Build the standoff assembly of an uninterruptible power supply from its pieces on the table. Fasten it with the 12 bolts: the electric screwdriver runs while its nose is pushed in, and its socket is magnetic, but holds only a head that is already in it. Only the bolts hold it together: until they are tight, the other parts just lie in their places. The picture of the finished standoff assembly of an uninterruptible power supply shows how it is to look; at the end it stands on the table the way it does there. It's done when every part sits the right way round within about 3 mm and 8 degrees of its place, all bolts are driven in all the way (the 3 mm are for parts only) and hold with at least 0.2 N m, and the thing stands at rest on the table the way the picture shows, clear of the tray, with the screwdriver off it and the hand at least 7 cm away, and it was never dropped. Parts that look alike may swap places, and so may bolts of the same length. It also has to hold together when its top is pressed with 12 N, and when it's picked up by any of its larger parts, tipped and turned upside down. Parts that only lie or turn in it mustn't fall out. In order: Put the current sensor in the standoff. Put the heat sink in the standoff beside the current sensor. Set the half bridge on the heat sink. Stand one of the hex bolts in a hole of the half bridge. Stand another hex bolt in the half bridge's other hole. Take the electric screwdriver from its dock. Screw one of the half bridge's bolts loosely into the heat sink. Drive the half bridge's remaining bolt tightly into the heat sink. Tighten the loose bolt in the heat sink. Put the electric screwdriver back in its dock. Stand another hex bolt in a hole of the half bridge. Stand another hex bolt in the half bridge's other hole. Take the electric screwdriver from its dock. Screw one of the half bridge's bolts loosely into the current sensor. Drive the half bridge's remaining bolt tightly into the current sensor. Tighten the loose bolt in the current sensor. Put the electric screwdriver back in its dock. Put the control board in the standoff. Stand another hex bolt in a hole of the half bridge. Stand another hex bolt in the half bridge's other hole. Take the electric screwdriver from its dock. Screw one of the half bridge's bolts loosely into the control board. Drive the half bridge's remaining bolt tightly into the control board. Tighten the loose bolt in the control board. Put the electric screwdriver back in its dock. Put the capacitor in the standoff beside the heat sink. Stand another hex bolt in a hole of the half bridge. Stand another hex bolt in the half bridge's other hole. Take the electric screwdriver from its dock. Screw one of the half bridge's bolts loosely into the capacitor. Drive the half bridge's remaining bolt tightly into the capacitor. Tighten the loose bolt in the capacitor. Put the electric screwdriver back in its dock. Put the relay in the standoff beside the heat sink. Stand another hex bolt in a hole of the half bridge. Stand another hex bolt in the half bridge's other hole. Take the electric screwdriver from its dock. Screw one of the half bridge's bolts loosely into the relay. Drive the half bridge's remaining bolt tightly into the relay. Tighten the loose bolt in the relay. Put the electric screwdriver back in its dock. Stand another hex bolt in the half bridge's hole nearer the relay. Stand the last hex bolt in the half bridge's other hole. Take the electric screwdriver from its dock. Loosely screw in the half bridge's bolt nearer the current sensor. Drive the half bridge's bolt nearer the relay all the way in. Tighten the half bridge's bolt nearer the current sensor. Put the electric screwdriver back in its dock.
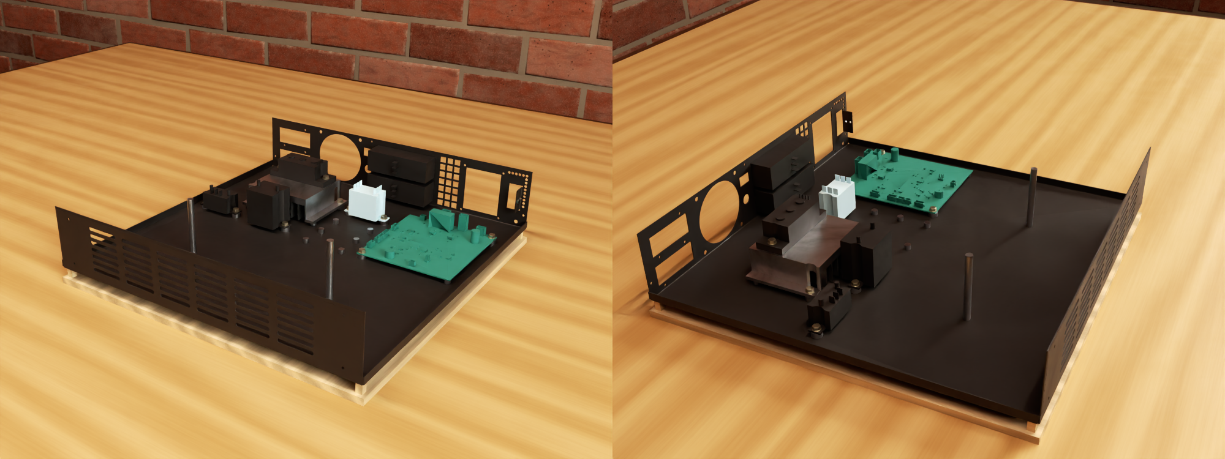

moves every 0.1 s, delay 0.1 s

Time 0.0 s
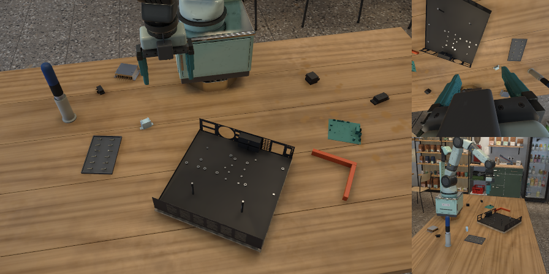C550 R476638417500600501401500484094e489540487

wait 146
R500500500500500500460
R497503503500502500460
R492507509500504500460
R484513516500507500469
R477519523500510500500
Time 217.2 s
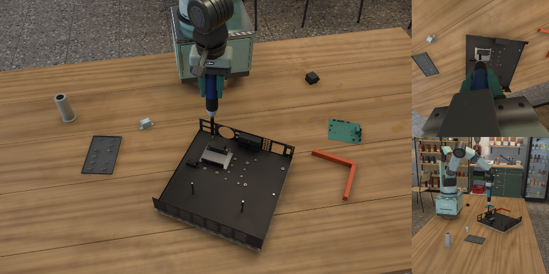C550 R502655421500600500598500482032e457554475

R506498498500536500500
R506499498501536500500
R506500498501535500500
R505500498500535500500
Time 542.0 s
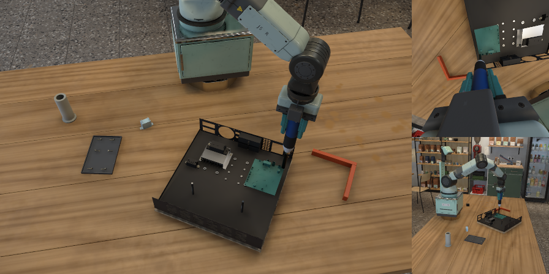C550 R554675405501600501408500540033e492576440

R501500501
hold
hold
hold
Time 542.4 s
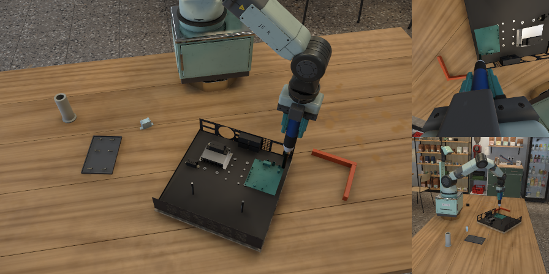C550 R554675405500600500408499540033e493576441

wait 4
R500501500
hold
R501502501
hold
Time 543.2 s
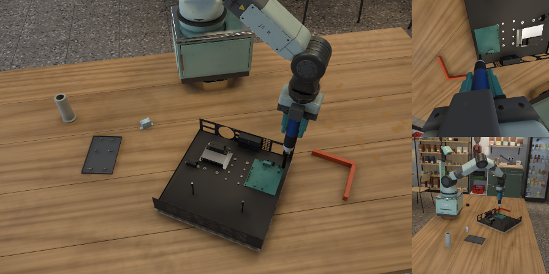C550 R554675405500600500408499540033e493576441

R502501500e498504497
R502501499
R501501498
R499501497
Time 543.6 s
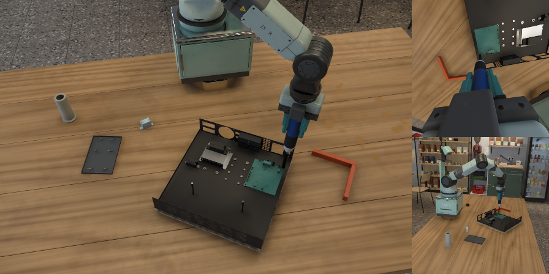C550 R554675405499600500408499540033e493577440

R498501497
R497501498
R497501500
R497501502
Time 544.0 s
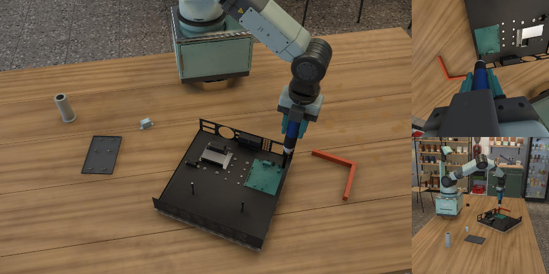C550 R554675405500600502408499540033e492577440

R498501503
R500501502
R501501502
R502501502
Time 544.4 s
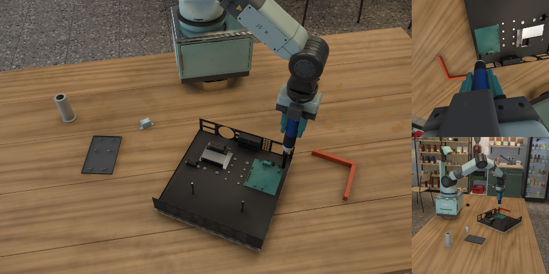C550 R554675406501600500408501540033e492576441

R503502501
R503502499
R502501497
R500501498
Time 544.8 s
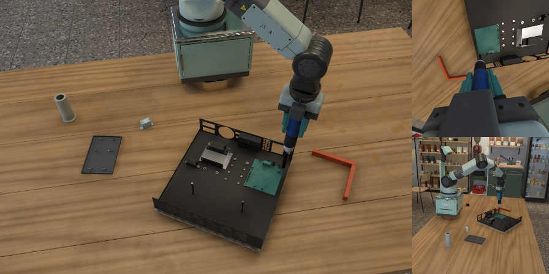C550 R554675406499600500408499540033e493576440

R499501499
R498501500
R499500500
hold
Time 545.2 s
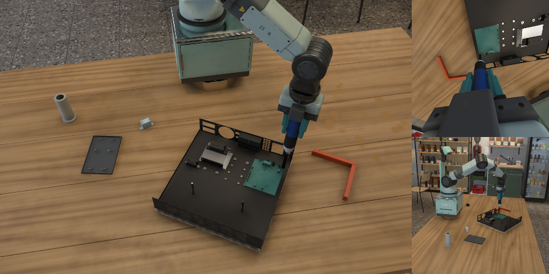C550 R554675405499600501408499540033e493577440

R500500500
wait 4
R500501500
hold
R500503500
R499504500
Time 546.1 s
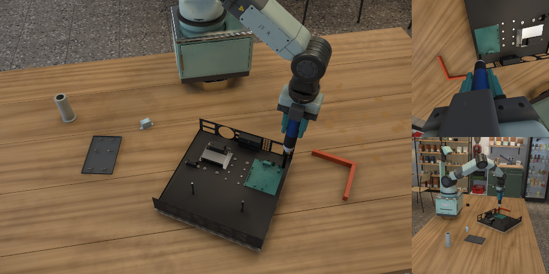C550 R554675405500600501408499540033e492576440

hold
R500503500
R500503500
hold
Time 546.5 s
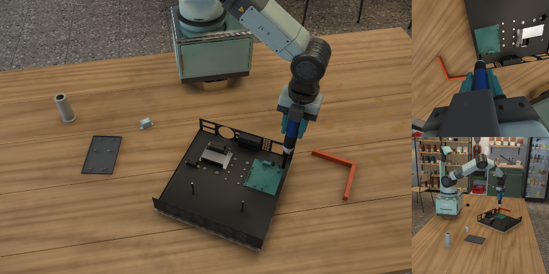C550 R554676405500600500408499540033e493577440

hold
hold
hold
hold
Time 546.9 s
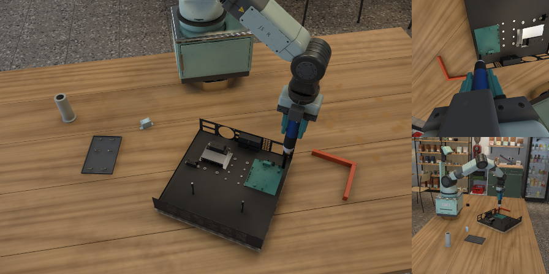C550 R554676405500600501408499540033e493577440

hold
hold
R500501500
R500499500
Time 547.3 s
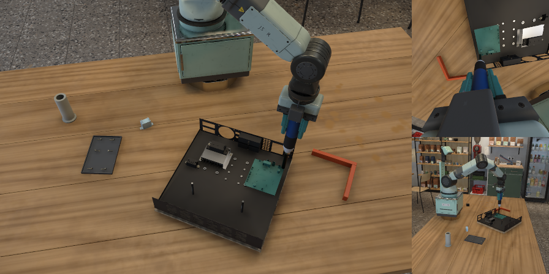C550 R554676405500600501408499540033e493577440

R500499500
hold
hold
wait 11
R500499500
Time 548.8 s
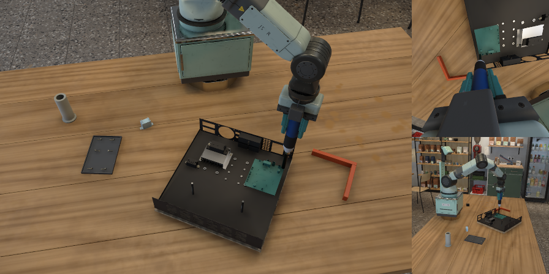C550 R554676405500600500408499540033e493577440

R500498500
R500497500
R500495500
R501493499
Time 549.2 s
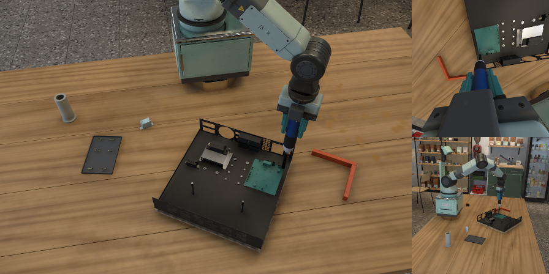C550 R554676405500600500408500540033e492576440

R503492499
R501490500
R497486501
R486485504
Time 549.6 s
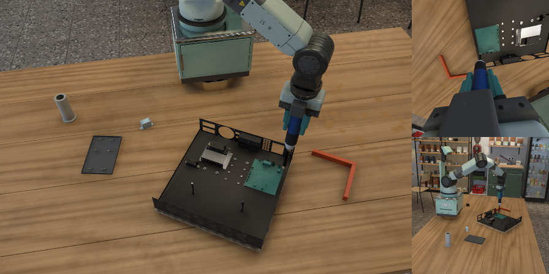C550 R554672405500600500408500540033e493575441

R473485509e476485513
R463488511
R458491512
R457493513
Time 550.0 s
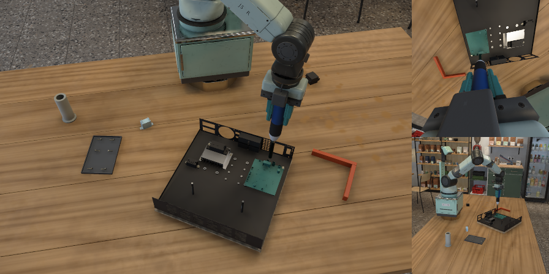C550 R542666409500600500408500540033e484568447

R454493513e468485523
R456493513
R455494514
R456494514
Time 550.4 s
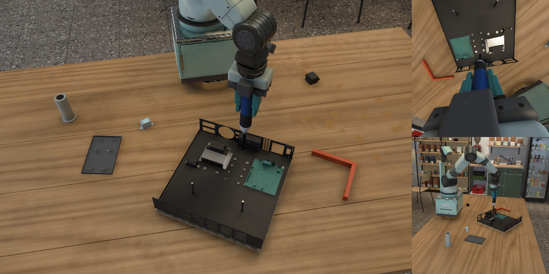C550 R522664415500600500408500540033e470561457

R456493513e474490527
R459494512
R465496511
R474501508
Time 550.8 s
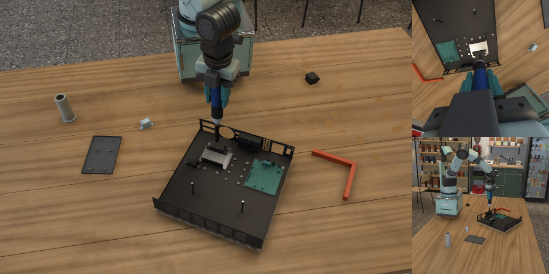C550 R503661421500600500408500540033e460556469

R486506505
R493507503
hold
hold
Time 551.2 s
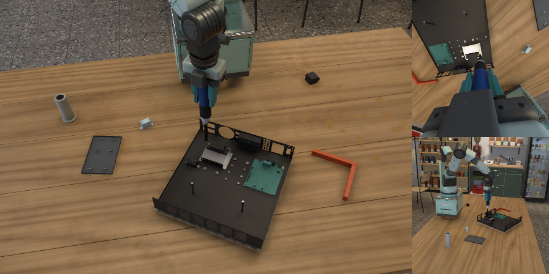C550 R497664423500600500408500540033e456556473

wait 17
R500500500
R501501499
R503502499
R503503500
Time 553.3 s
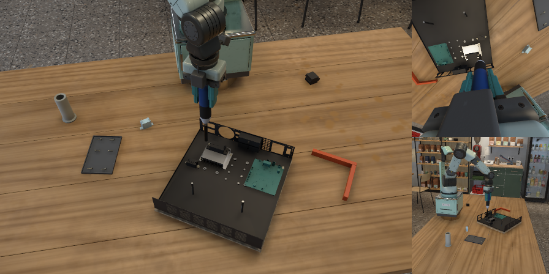C550 R498664423500600501408499540033e456556472

R502503500
R503502500
R503502500
R501502500
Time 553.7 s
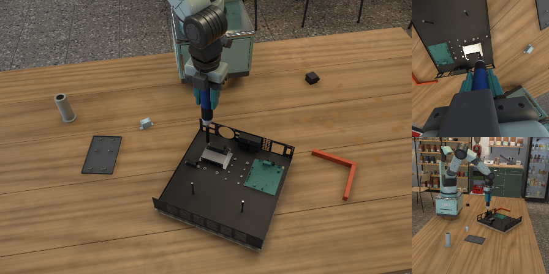C550 R499666422500600501408500540033e457556471

R500501500
R501501500
R501501500
R501500499
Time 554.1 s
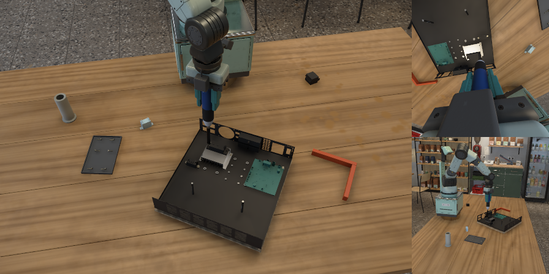C550 R499667423500600501408500540033e457557470

R501500499e497503498
R501501500
R500501500
hold
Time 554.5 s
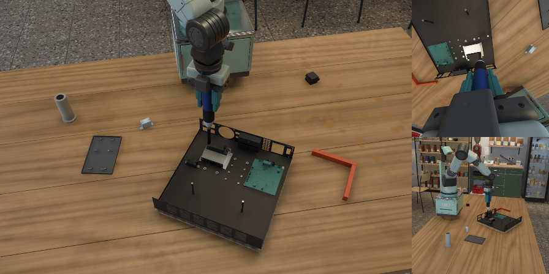C550 R500667422500600501408499540033e457558469

R500500500
R500501500
R500501500
R500500500
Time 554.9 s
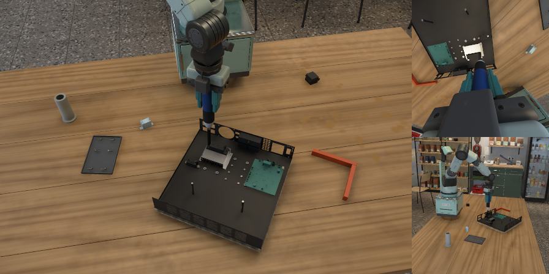C550 R500668422500600501408500540033e457558469

R500499500
hold
hold
hold
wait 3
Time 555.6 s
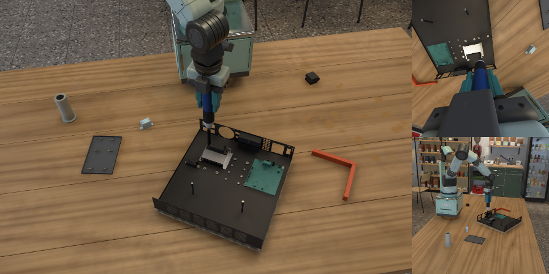C550 R500668422500600501408499540033e457558469

hold
R500500500
R500500500500493500500
R500500500500483500500
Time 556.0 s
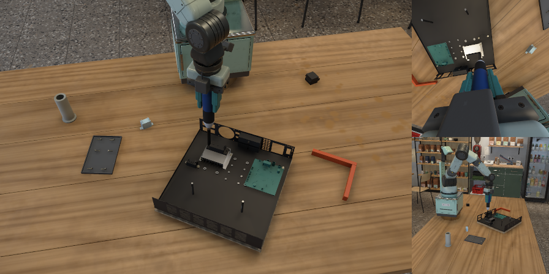C550 R500668422500600501408499538033e457558469

R499500500500475500500
R499500500500469500500e486511497
R499500500500465500500
R499500500500463500500
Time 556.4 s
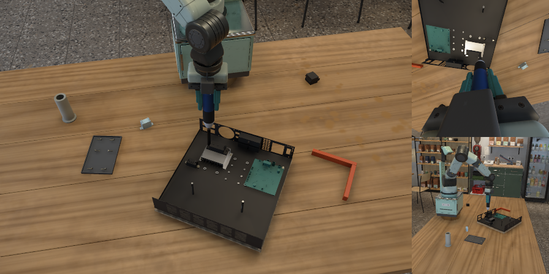C550 R499668422500600501400500498033e453561468

R499500500500460500500e484514497
R500500500500458500500
R500500500500470500500
R500500500500487500500
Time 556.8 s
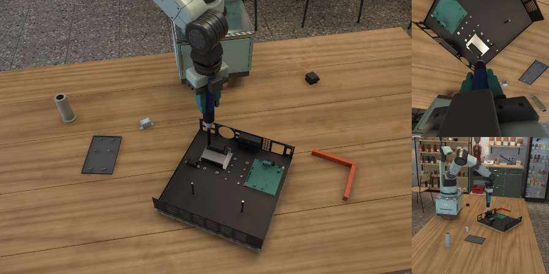C550 R499668422500600501415500447033e446567467

hold
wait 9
R500499500
R500498500
R500496500
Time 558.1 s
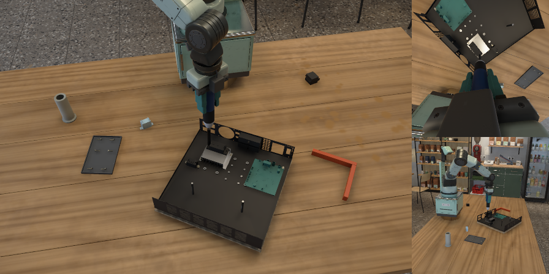C550 R499668422499600501422500438033e445568467

R500494500
R500494500
R500494500
R500494500
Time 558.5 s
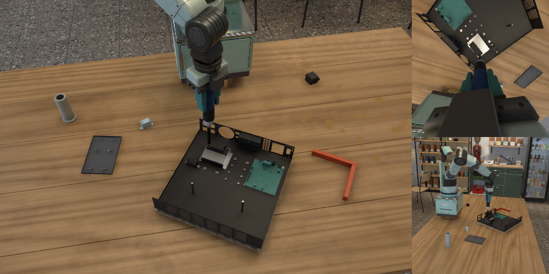C550 R499666422500600501422500438033e445567467

R498494500
R497494501
R497492501e496499505
R498490500
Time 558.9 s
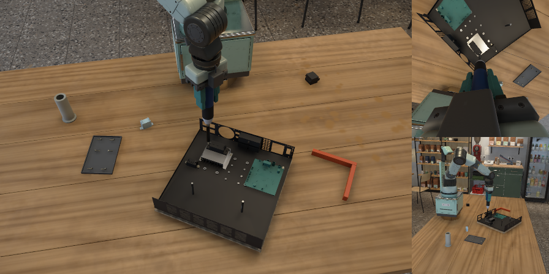C550 R499664422500600501422500438033e445566469

R501487497500502500500
R506485493500507500500
R515491483500518500500
R523500473500528500500e525501475
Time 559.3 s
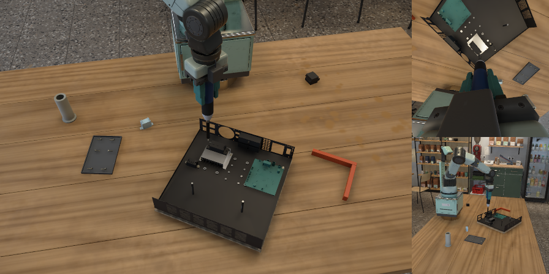C550 R499659421499600501419500442033e446564470

R526506467499532500500
R528508465499534500500
R528509466500534500500e530511470
R528509466500534500500
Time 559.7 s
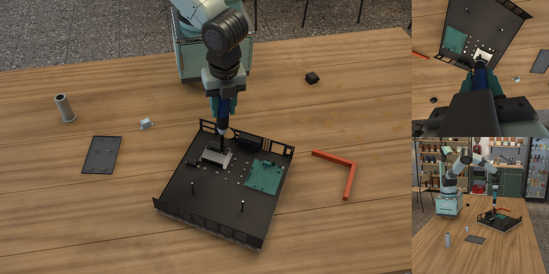C550 R508661410500600501402500478033e458566459

R525509469499532500500
R521509473499527500500
R514511481499518500500e515513484
R507511491500509500500
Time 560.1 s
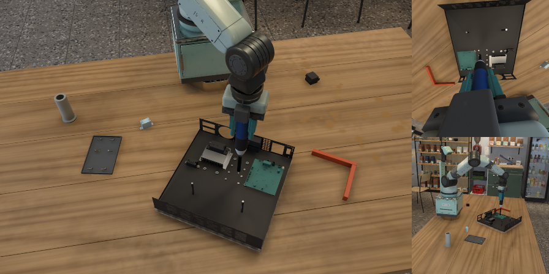C550 R520665396500600501404499528033e471572447

R503507497
hold
hold
hold
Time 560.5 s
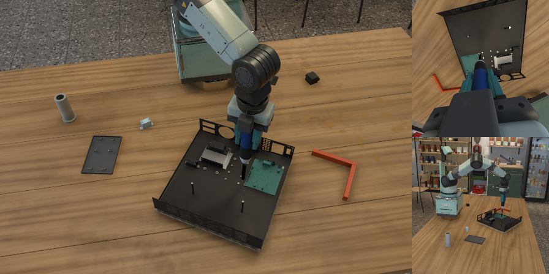C550 R523669392500600501408499540033e473575445

hold
hold
hold
hold
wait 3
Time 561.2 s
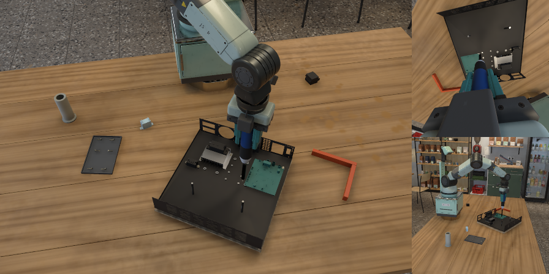C550 R523669392500600501408499539033e473575445

hold
hold
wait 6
R501501500
R502502500
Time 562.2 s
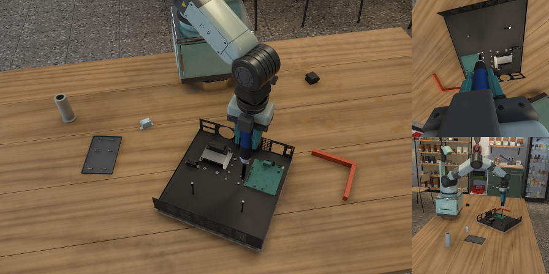C550 R523669392500600501408499539033e473575445

R502503500
R502503500
R502504500
R503504500
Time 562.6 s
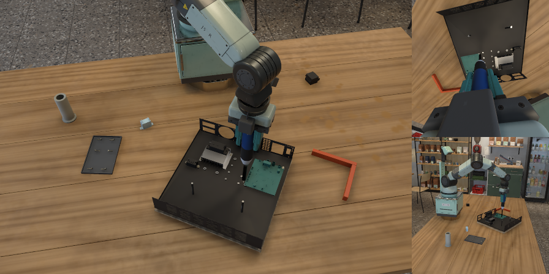C550 R524671392500600501408499540033e473575444

R503503500
R502501499
R501500499
hold
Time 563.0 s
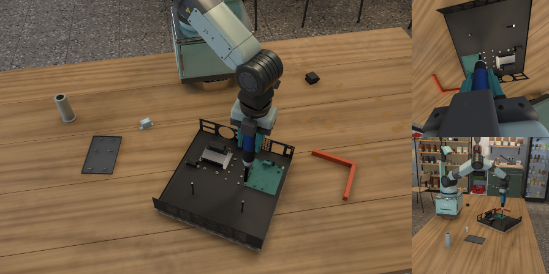C550 R525672392500600501408499539033e474576443

R500500500
R500501500
R500502500
R500502500
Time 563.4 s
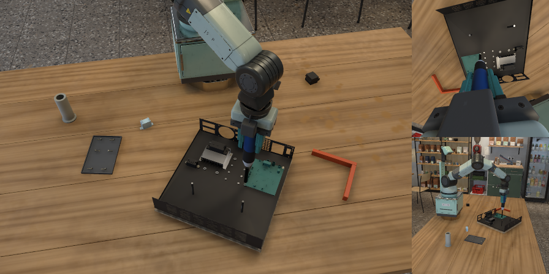C550 R525673392500600501408499540033e475577443

R500501500
R500501500
R500501500
R500501500
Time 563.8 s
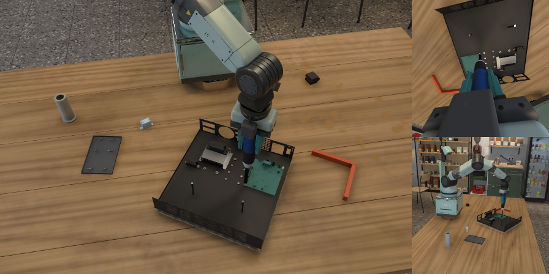C550 R525674392500600501408499540033e475577442

R500501500
R500501500
R500501500
R500502500
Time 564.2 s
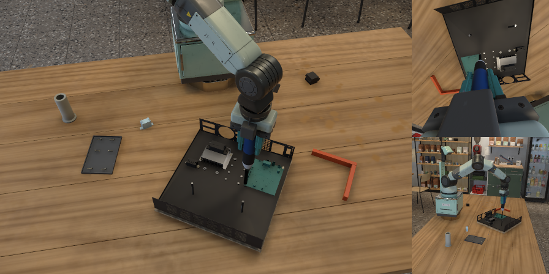C550 R525675392500600501408499540033e475578442

hold
R500499500
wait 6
R500500500
R500501500
hold
R501502500
R501502499
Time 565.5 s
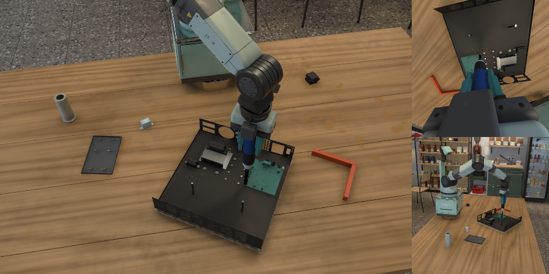C550 R525675392500600501408499539033e475578442

R500501498
R498501498
R497502499
R497502501
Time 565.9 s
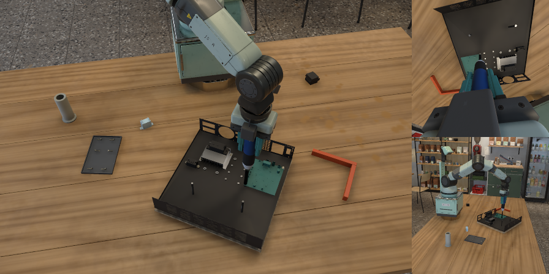C550 R525675391500600502408499539033e475578442

R498501502
R499501502
R500502503
R501502503
